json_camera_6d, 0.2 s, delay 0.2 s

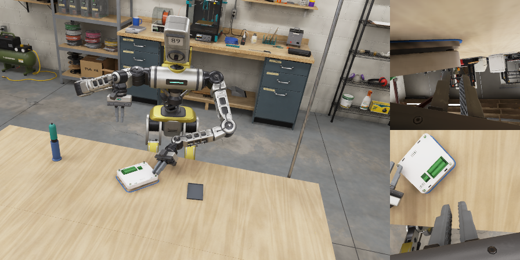R -369 -51 1574, -7 95 31, -99 -4 -11, 12. L -191 207 1591, -47 67 -58, 80 4 -60, 15. Base. Camera 1036, 9 -87 -49
{"right": {"position": [-0.369, -0.051, 1.574], "rotation": [0.092, 0.312, -0.945, -0.993, -0.041, -0.110], "gripper": 0.012}, "left": {"position": [-0.191, 0.207, 1.591], "rotation": [0.380, 0.742, 0.553, 0.798, 0.039, -0.601], "gripper": 0.015}, "base": [0.000, 0.000, 0.000]}

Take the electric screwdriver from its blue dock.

{"right": {"position": [-0.369, -0.051, 1.574], "rotation": [0.092, 0.312, -0.945, -0.993, -0.040, -0.110], "gripper": 0.012}, "left": {"position": [-0.180, 0.170, 1.589], "rotation": [0.380, 0.742, 0.552, 0.798, 0.039, -0.601], "gripper": 0.011}, "base": [0.000, 0.000, 0.000]}
